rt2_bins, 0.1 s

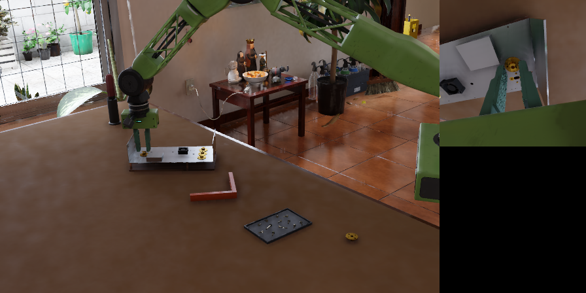R 1019 77 44, -1 1 -100, 96 30 0, 21. Base. Camera 209 1467 725, 33 -86 -39, -94 -35 -4

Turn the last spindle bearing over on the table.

0 127 128 139 128 128 128 203 128 128 128
